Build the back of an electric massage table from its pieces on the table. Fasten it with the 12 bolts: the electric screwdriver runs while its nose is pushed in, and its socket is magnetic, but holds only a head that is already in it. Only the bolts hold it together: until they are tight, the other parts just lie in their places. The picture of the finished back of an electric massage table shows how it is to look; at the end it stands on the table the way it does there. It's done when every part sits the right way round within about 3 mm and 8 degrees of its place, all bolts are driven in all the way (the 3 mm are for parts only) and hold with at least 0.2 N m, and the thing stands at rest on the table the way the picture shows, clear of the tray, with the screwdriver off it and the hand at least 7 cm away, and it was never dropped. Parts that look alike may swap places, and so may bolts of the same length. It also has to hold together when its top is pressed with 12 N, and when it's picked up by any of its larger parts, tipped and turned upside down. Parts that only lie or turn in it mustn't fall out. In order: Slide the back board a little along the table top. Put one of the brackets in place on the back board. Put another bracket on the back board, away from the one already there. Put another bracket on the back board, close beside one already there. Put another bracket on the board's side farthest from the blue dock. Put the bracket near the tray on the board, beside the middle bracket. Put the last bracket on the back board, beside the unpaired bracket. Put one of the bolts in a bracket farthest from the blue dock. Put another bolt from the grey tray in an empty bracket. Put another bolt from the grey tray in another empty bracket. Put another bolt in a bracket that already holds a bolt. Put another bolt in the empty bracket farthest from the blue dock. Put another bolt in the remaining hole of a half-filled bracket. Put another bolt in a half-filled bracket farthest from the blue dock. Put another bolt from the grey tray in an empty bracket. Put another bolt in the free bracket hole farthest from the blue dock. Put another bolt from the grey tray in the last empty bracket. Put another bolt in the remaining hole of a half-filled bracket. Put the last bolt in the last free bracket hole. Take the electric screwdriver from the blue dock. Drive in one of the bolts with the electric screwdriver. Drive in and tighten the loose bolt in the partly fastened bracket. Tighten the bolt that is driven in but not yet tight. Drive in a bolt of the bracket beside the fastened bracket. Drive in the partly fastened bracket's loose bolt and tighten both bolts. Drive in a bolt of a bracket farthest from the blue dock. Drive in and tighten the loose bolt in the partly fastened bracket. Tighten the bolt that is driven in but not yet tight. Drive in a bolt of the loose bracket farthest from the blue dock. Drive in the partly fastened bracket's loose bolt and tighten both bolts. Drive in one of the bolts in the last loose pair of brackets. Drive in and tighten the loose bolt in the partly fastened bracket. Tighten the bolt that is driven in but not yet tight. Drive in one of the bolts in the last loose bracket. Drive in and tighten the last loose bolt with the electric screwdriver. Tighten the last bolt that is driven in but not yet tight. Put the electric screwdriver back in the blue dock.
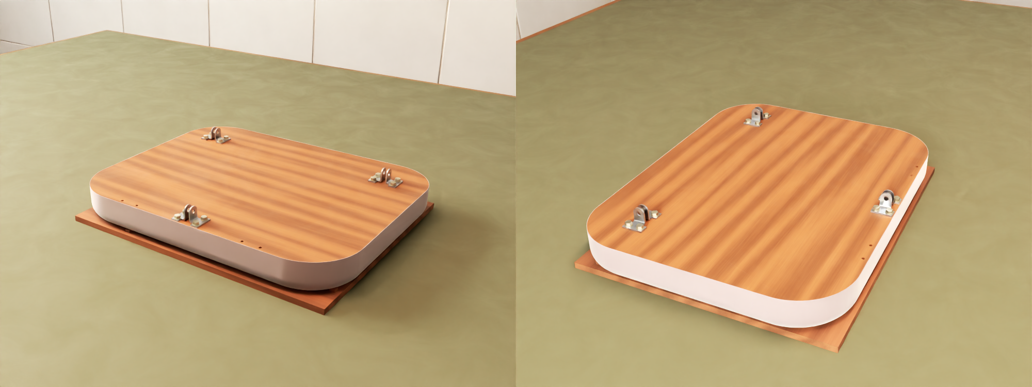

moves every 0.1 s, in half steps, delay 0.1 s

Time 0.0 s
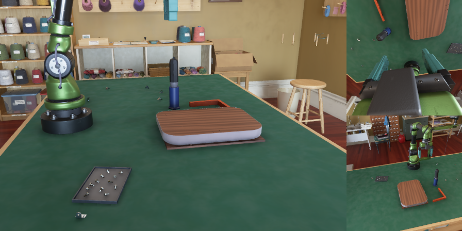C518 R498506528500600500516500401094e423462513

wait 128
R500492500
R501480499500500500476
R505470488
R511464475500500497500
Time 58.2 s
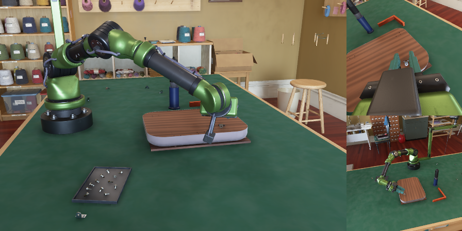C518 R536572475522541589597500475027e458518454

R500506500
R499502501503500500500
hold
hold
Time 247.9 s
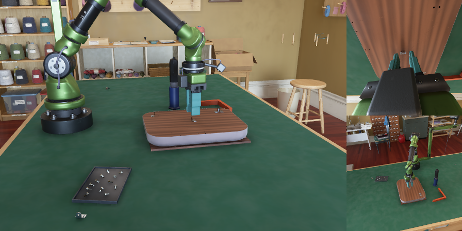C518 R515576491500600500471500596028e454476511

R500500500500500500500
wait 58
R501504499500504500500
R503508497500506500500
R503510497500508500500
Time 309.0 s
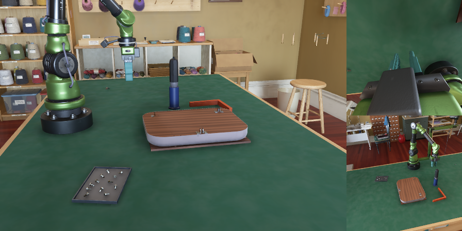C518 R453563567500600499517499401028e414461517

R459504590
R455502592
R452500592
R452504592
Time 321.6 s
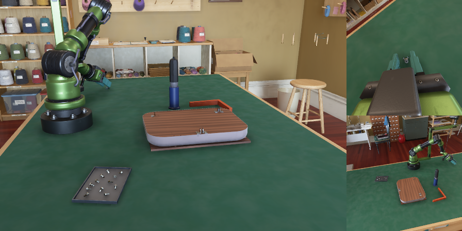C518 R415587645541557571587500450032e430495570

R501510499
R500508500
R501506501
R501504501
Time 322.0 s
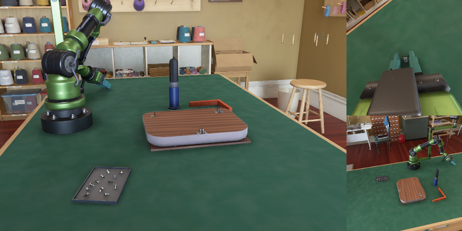C518 R415589645541557571587500450027e430496571

R500502500
R500502500
R501502499
R501502499
hold
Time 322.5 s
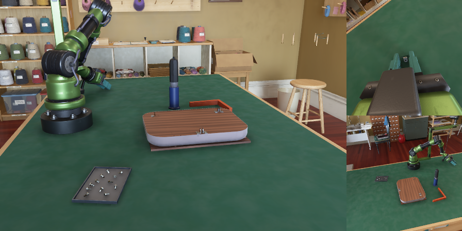C518 R415589645541557571587500450027e430497572

R501502499500500500494
hold
hold
hold
R497502500500500500494
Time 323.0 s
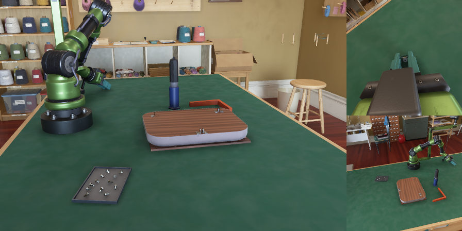C518 R416589644541557571587500450021e430497571

hold
R499502501500500500494
hold
R500502500499500501497
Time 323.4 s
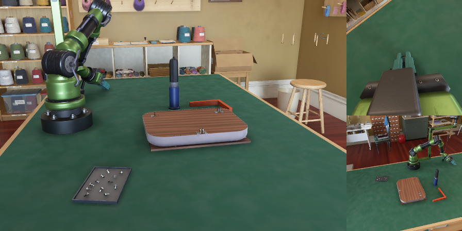C518 R415589644541557571587500450010e430497572

hold
R500502500500500500497
R500502500500500500497
hold
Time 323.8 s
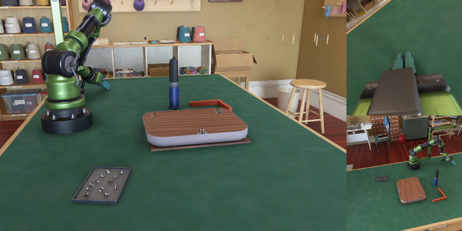C518 R415589644541557571587500450010e430497572

R500502500500500500497
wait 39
R500500500
R501492499
R504480496499502501500
R505466491494512503500
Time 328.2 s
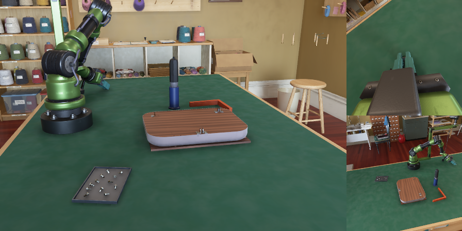C518 R416588644541557571587500450010e430495570

R510460482490526505500
R521454465488542511500
R531454447485556514500
R539458430484564518500
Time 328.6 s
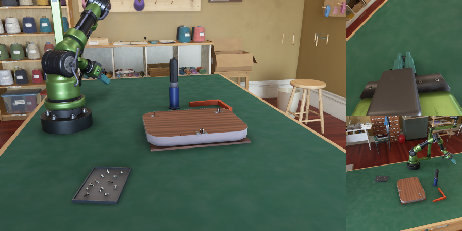C518 R419579638552564556572501431010e429488565

R541464421485566519500
R547468418488566522500
R547472418491564522500
R548476414494562522500e535478456
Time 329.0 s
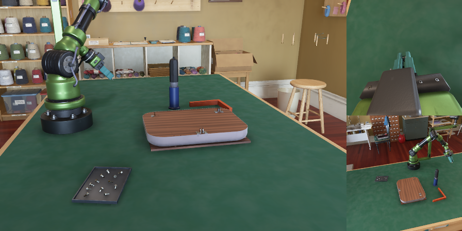C518 R428571622560577521533501405010e432482557

R546482413495560520500
R549486415498558520500
R551490417500556521500
R548490417503554521500
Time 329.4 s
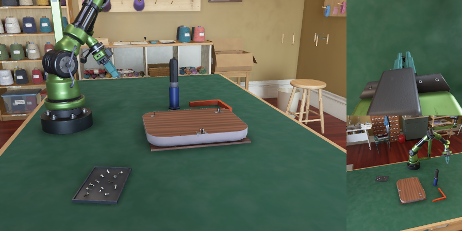C518 R438568604551586495490500400010e439477546

R545490417505552518500e525478428
R545490417507552517500
R544492416507550517500
R542492417508550515500
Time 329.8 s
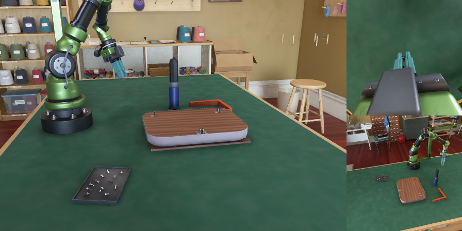C518 R447566586533593483453501412010e442471529

R543492420509550514500e487478421
R543492420512548514500
R542494417512548514500
R542496414512548511500e458482433
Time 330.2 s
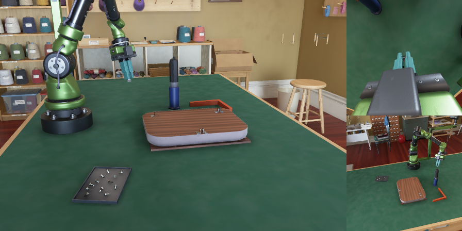C518 R456564569516597482425500434010e437466512

R542498414513548509500
R545500414515548508500e459490444
R544500418516546506500
R535500434512536505500
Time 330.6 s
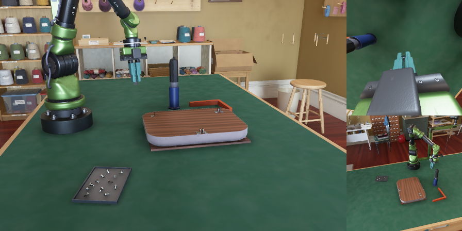C518 R465564551504599489407500464010e428464500

R526502451509526502500
R521502459507522501500
R519504458506522503500e457486536
R526504448509530502500e436478583
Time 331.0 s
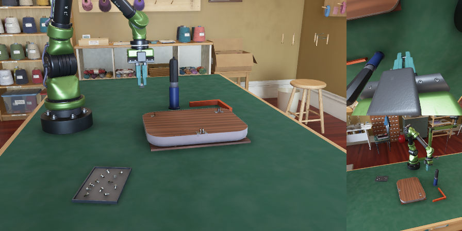C518 R471564540500600496401500484010e423463499

R537502431514542499500
R543502423518548498500
R543504423520550496500
R543506423518552495500e509502490
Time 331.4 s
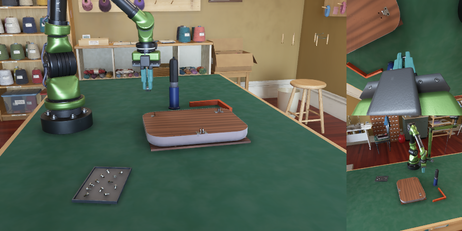C518 R479565525501600507401500515010e418461505

R544510421517554493500
R542512417518554492500e516504479
R541512413518556489500
R539514414516558485500e515504484
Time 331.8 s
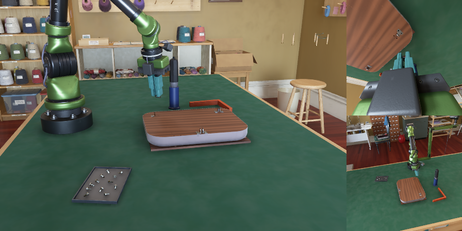C518 R488567508511598519415500552010e421462500

R536518412516560485500
R534522423515558484500e520508481
R533528433512558481500
R527530449508550483500
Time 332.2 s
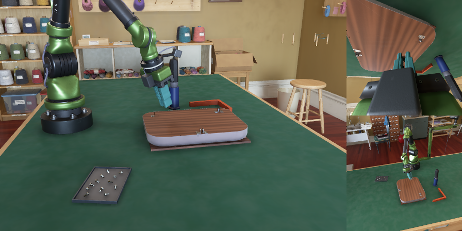C518 R496571491531593521445500583010e426464496

R521526459505542486500e517508481
R516524474504530490500
R511522485502520491500
R504520493501512496500e511506488
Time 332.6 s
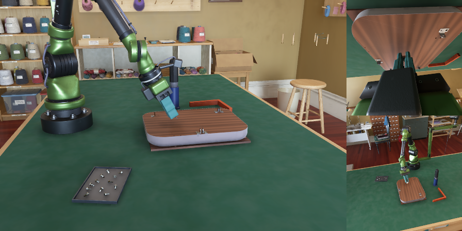C518 R500577483545588514470500595010e429466491

R501514499500506497500
R501510501
R500508500500500500500
R501506501e509502505
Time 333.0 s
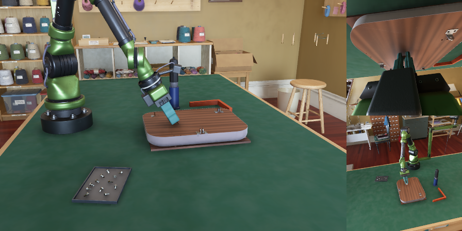C518 R500580482547587512474500597010e430466489

hold
hold
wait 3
R501502501500500500520
hold
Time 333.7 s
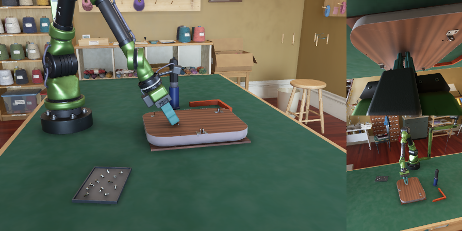C518 R500580482547587513474500597010e431466490

hold
hold
hold
hold
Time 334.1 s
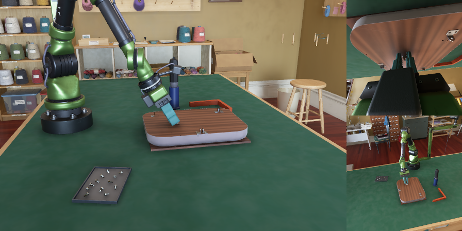C518 R500580482547587513474500597029e431467490

hold
R500500500
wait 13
R500496500
R500488500
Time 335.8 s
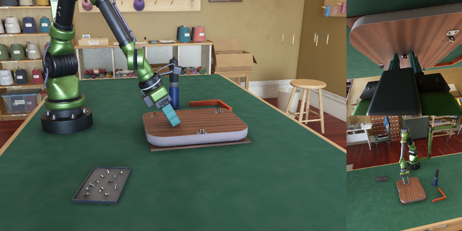C518 R500580483547587513474500597030e431466490

R500478500499500504503
R501472501498500514500
R504474504494500527500
R504484504491500537500
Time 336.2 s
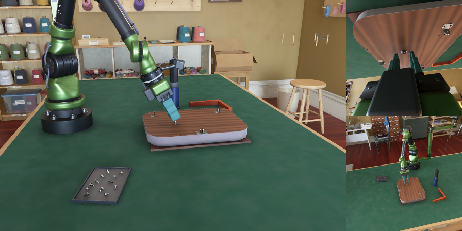C518 R501575483538592511474499596032e431465498

R506496500488500543496
R504502498487500542500
R503506500489500536500
R501508499492500527505
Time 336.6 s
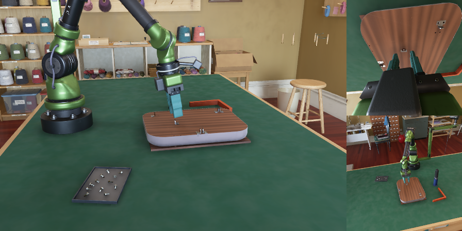C518 R502575483509600503474499596032e440468503

R501510499493500520500
R500506500496500510500
hold
R500500500500500500500
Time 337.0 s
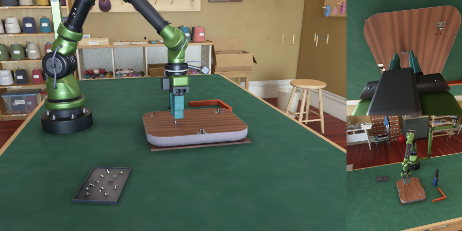C518 R502576483500600500474500597028e444470504

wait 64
R500502500500502500500
R500508500500508500500
R500512503500512500500
R501514501500514500500
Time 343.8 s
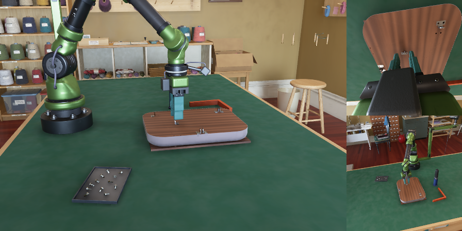C518 R502577483500600500479500598028e445470504

R501512499500514500500
R501510499500512500500
R500510500
R500510500500502500500
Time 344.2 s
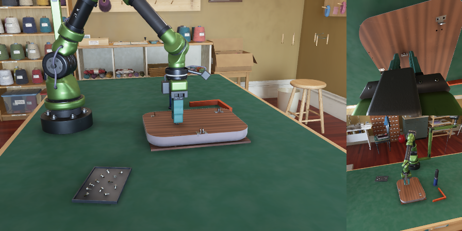C518 R502580483500600500487500599028e447471504

R500508500
R501506501
R501506501
R500506500
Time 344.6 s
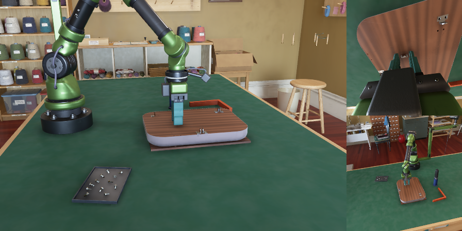C518 R502581483500600500487500599028e448472504

hold
hold
R500502500
hold
R500502500
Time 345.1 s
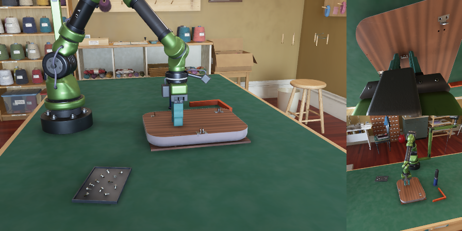C518 R502582483500600500487500599028e448472504

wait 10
R500500500500500500494
hold
hold
R500500500500500500494
R499500499500500500494
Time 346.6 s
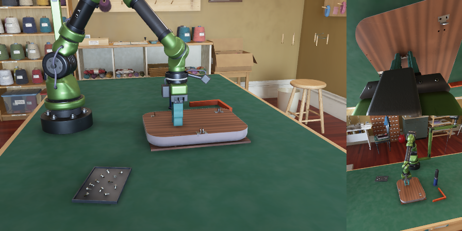C518 R502582483500600500487500599019e448472504

R500500500500500500494
hold
R500500500500500500494
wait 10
R500498500500500500508
R500492500
R500482500
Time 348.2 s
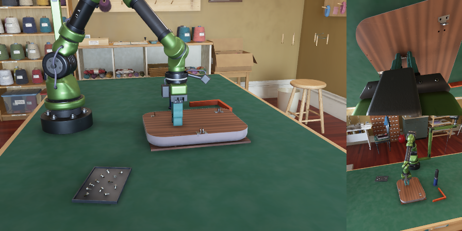C518 R502582483500600500487500599019e448472504

R499468501
R495456509
R480446525
R464444543500498500500
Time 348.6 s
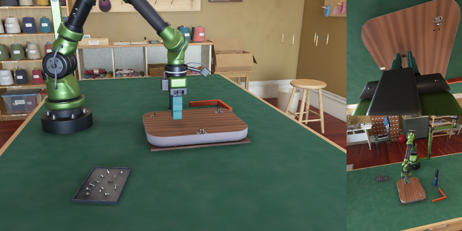C518 R501574485500600500487500599019e441468506

R453460555500496500500
R451480558
R456496555500498503500
R464508546500496503500
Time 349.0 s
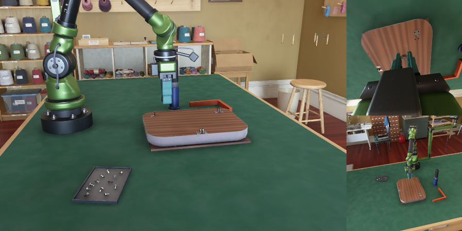C518 R491567496501600500485500599019e429463509

R474518535
R483526525
R491526513
R496522504
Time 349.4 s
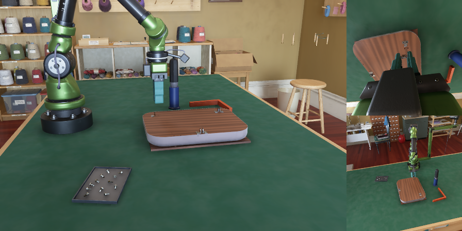C518 R486571503499600500483500599019e428463510

R500512503
hold
hold
hold
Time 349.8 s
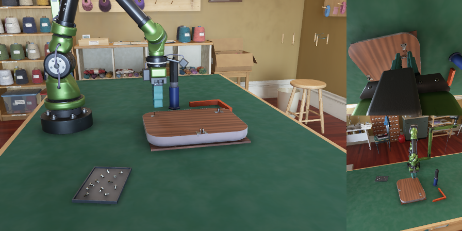C518 R486573503499600500483500599019e429463511

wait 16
R500510500
R500520500
R500526500
R501524501
R501520501
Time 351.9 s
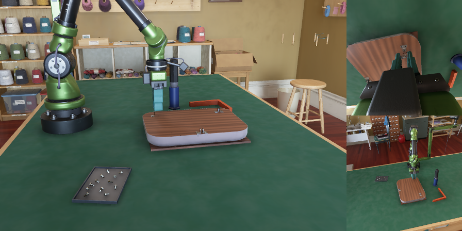C518 R486577503499600500483500599019e433465511

R503516500
R500512500
R500510500
R501508501
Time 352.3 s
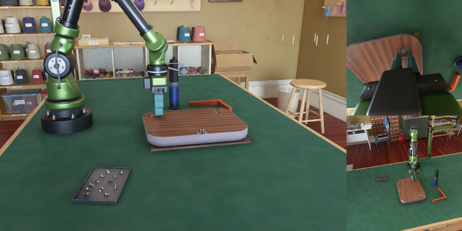C518 R487581503499600500483500599019e435465511

R503506500
hold
hold
hold
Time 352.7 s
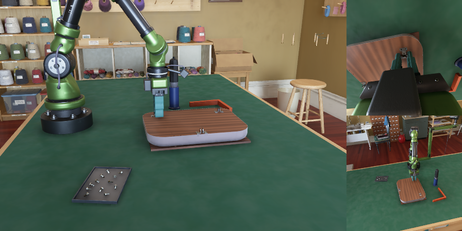C518 R487582503499600500483500599019e436466511

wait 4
R499502501
hold
R500502503
hold
hold
